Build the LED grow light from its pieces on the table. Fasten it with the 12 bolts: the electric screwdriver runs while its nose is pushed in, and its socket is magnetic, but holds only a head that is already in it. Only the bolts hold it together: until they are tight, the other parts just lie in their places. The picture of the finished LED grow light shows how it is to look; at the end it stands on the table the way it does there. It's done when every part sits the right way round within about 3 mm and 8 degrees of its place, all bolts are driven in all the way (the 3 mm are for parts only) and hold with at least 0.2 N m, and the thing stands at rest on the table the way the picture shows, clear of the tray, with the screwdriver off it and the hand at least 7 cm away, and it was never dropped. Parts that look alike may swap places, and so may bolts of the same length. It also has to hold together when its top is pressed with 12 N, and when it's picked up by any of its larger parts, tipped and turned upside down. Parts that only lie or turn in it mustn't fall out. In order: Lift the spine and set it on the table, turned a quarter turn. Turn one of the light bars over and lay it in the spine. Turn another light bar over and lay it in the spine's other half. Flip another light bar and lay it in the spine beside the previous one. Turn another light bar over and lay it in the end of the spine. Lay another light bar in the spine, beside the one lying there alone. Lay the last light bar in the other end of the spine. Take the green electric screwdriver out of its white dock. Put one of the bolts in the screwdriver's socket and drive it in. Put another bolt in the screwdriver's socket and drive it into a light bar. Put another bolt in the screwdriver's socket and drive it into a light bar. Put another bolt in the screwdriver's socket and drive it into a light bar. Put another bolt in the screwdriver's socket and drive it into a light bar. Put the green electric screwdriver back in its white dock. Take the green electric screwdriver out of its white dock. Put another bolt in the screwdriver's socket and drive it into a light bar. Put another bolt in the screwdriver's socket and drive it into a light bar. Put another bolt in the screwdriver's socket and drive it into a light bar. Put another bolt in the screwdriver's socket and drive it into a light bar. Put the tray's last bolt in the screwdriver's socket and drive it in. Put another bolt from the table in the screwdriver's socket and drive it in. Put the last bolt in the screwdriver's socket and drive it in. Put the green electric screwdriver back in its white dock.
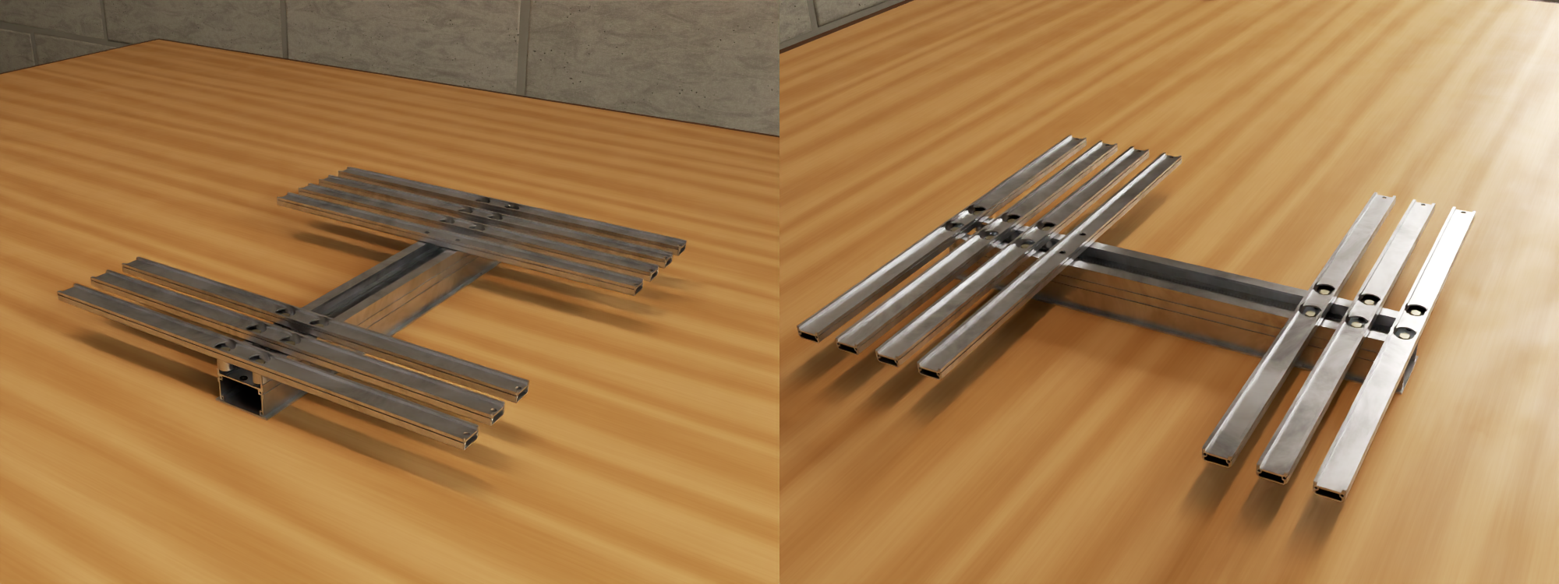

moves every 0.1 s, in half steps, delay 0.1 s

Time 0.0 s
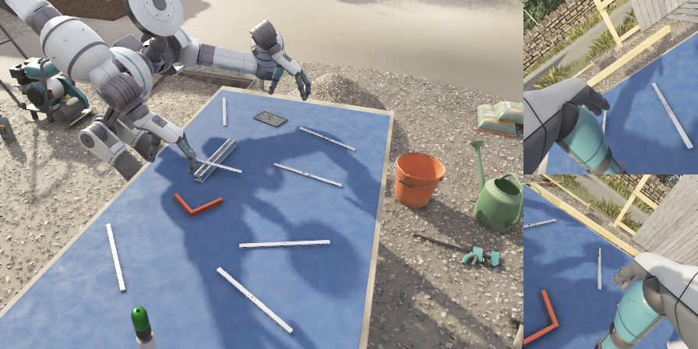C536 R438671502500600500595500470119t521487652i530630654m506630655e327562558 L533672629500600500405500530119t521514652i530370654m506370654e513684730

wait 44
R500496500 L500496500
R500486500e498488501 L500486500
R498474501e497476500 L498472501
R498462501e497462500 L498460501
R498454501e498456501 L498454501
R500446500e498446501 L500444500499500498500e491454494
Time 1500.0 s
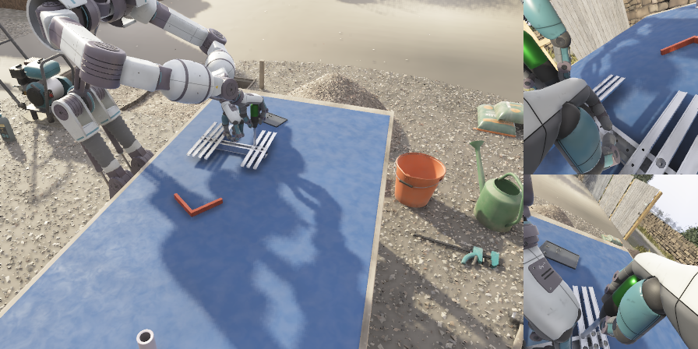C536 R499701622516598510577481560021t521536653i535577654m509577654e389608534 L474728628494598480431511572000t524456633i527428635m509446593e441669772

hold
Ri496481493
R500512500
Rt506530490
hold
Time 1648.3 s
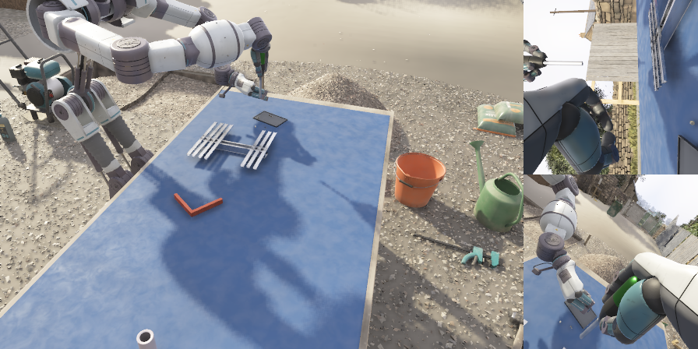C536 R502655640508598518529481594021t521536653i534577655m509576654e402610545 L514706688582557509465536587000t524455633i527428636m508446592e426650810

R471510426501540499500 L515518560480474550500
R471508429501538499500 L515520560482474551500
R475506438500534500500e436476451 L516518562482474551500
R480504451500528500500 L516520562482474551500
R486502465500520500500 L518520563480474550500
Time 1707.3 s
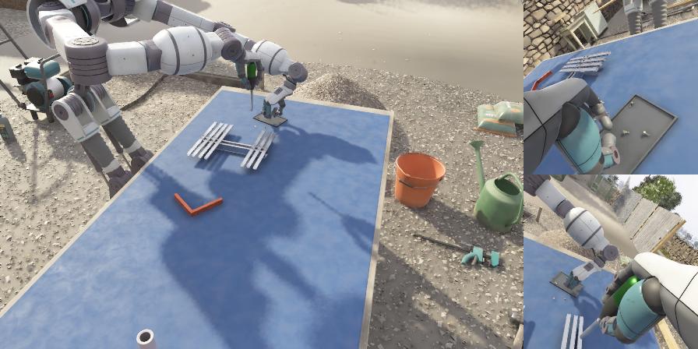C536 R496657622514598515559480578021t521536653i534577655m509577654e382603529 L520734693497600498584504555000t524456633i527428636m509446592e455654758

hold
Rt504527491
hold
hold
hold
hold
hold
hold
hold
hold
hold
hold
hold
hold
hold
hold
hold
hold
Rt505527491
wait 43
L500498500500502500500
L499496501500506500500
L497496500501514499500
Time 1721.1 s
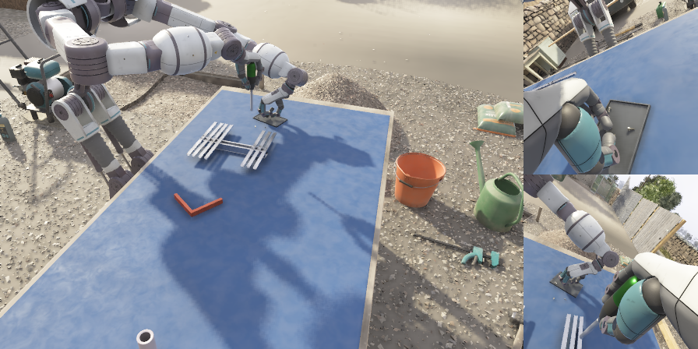C536 R496657622514598515559480578021t522536653i534577655m509577654e382603528 L517737698497600500599503516000t524455633i527428636m509446592e457652752

L500506500
L500504500
L500504500
L500504500
hold
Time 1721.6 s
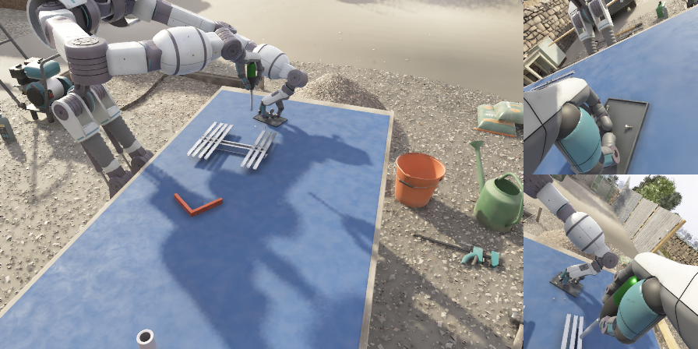C536 R496657622514598515559480578021t522536653i534577655m509577654e382603529 L517739698497600500599503516000t524455633i527428636m509446592e457653752

L500504500
hold
L499504501
L500500500
hold
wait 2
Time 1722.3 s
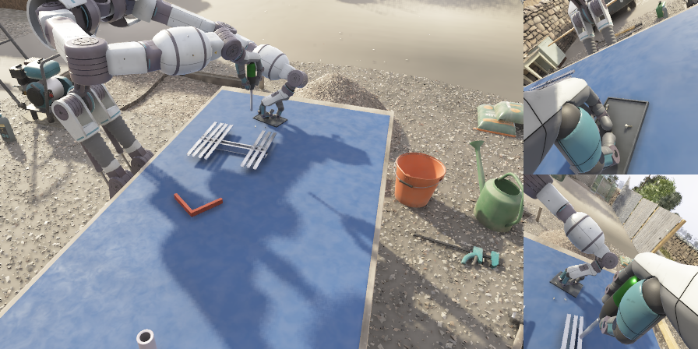C536 R496657622514598515559480578021t522536653i534577655m509577654e382603529 L517739698497600500599503516000t524455633i527428635m509446592e457653751

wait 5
L499498501
L499496501
L499494501
L499496499
L499500499
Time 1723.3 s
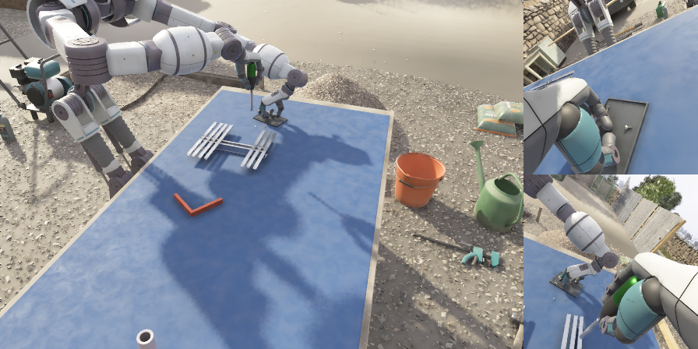C536 R496657622514598515559480578021t522536653i534577655m509577654e382603529 L517738698497600500599503516000t524455633i527428636m509446592e457653752

L499504499
L500504500
L500504500
L500504500
hold
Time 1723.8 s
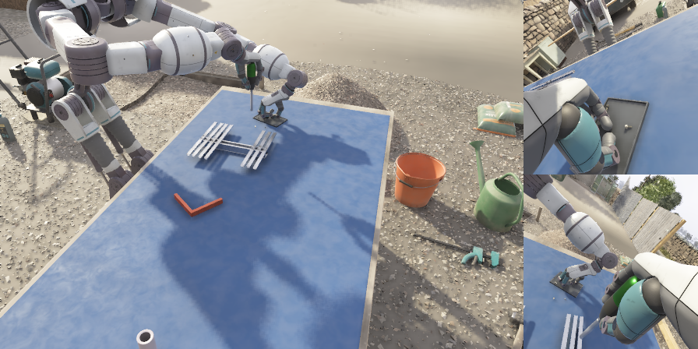C536 R496657622514598515559480578021t522536653i534577655m509577654e382603529 L517739698497600500599503516000t524455633i527428635m509446592e457653752

L500504500
L500500500
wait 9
L499502501
Lt500498500i500503500
Lt500496500i500505500
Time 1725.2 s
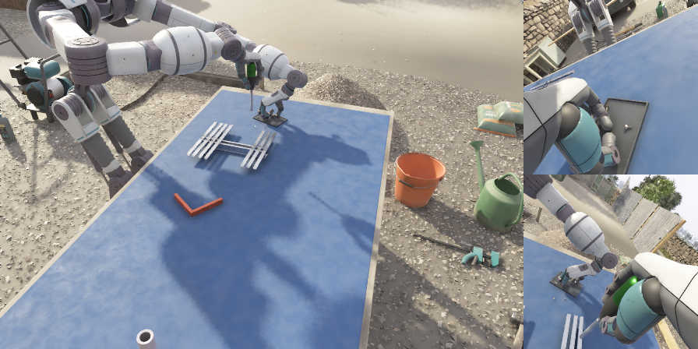C536 R496657622514598515559480578021t522536653i534577655m509577654e382603528 L517739698497600500599503516000t524455633i527429635m509446592e457653752

Lt500496500
Lt500496500i500504500
Lt500497500i500503500
Lt500500499i500501500
Lt500500499i500501499m500500498
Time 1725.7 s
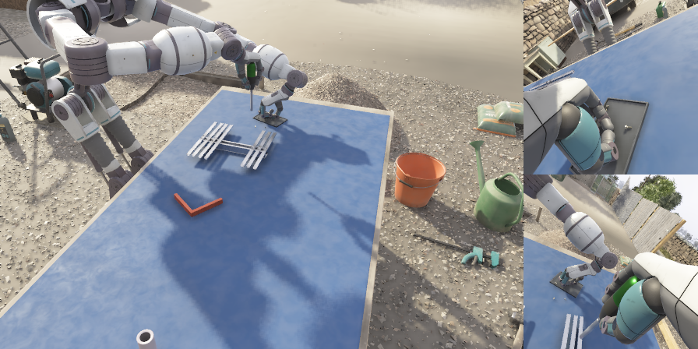C536 R496657622514598515559480578021t522536653i534577655m509577654e382603529 L517739698497600500599503516000t524450633i528434635m509446592e457653752

Lt500499499i500502499m500500497
Lm500500496
Lm500500497
Li500501500m500500497
hold
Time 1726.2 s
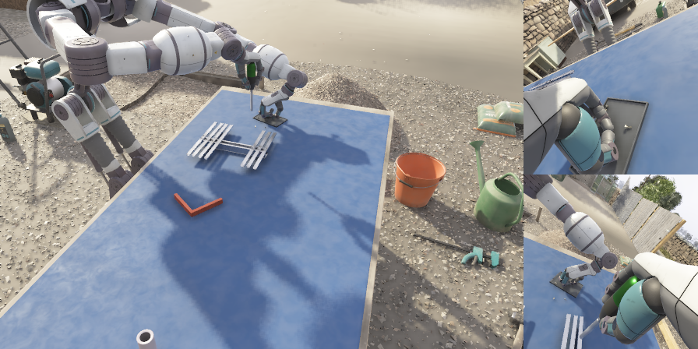C536 R496657622514598515559480578021t522536653i534577655m509577654e382603529 L517739698497600500599503516000t524451633i528435635m509446587e457653752

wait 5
Lt501497499i501502499m500499499
Lm500499498
Li500502499
L500498500
L500496500
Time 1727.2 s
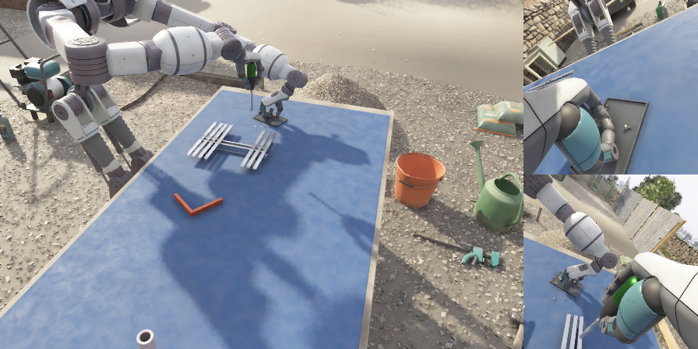C536 R496657622514598515559480578021t522536653i534577655m509577654e382603529 L517739698497600500599503516000t524450633i528435635m509445584e457653752

L500494500
L500492500
L500490500
L500488500
L500488500
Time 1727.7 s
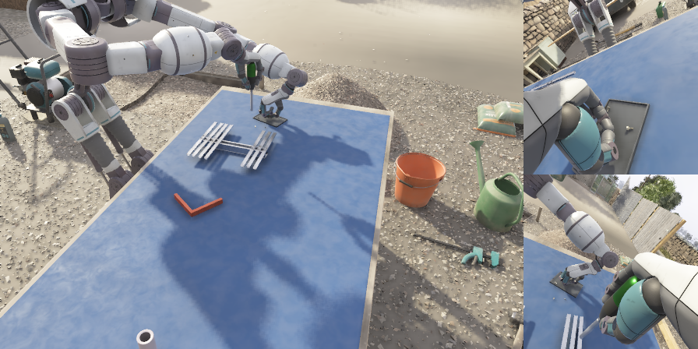C536 R496657622514598515559480578021t522536653i534577655m509577654e382603528 L517737698497600500599503516000t524450633i528435635m509445584e457653753

L500492500
L500496500
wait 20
L500496500
L500490500
L500478500500498500500
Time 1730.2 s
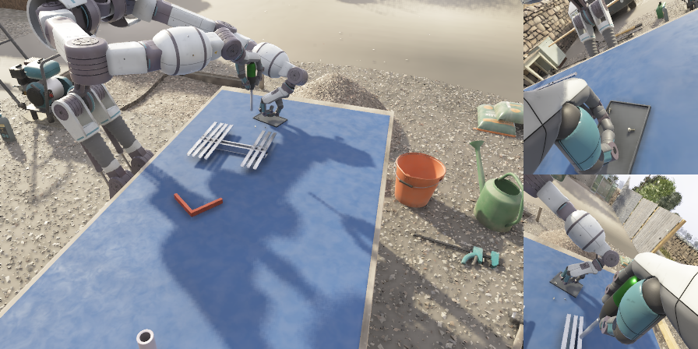C536 R496657622514598515559480578021t522536653i534577655m509577654e382603529 L517735698497600500599503516000t524450633i528435635m509445584e457652753

L500470500500496500500
L500464500500488500500
L500466497500478500500
L498470493500464500500
L498476493500454500500
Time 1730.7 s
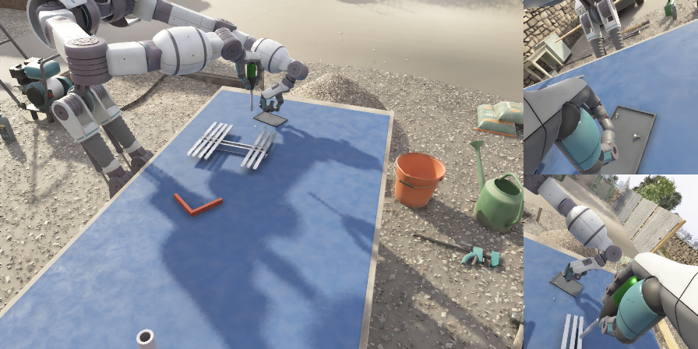C536 R496657622514598515559480578021t522536653i534577655m509577654e382603528 L517728697497600500596503526000t524451633i528435635m509445584e456650759

L497482492499444501500e483502553
L497486492499440501500
L497488492500438500500
L497488489500438500500
L497488489499436499500
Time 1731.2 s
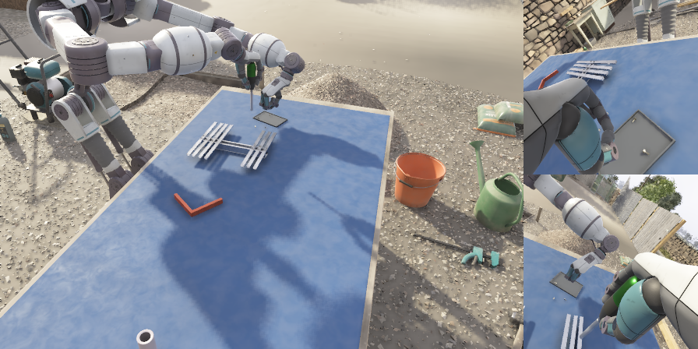C536 R496658622514598515559480578021t522536653i534577655m509577654e382603529 L516724695497600500572502569000t524450633i528435635m509445584e451652773

L497486489499436499500e467500570
L495488490499438499500
L495486490497438500500
L495488490497436500500
L498486490499436499500
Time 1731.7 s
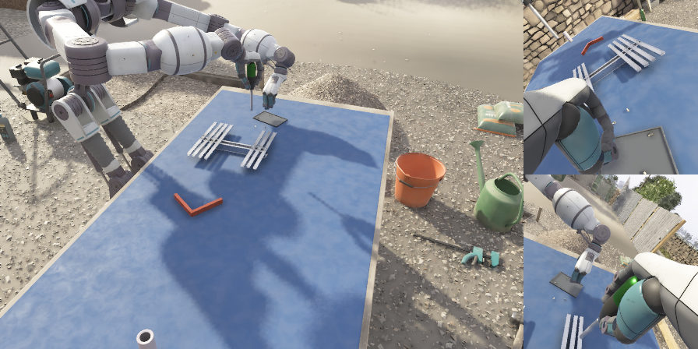C536 R496657622514598515559480578021t522536653i534577655m509577654e382603528 L516721692497600500526501597000t524450633i528435635m509445584e443651789

L497488489500438497500e471484555
L497486489500438497500
L497486489499438499500
L497486489499438499500
L497488489500438497500
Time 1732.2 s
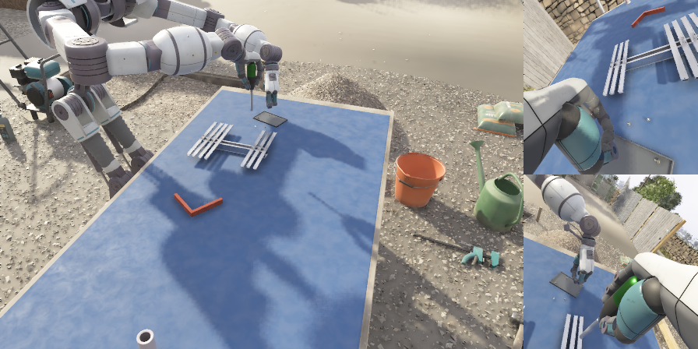C536 R496657622514598515559480578021t522536653i534577655m509577654e382603528 L515717689498600500466500594000t524450633i528435635m509445584e437647799

L495488487500438497500
R502498504500496500500 L495488487501440496500
R505496510500492500500 L495488487501444493500
R508496521500486500500 L495486485502454486500e496510499
R512494531500480500500 L492484485505468477500
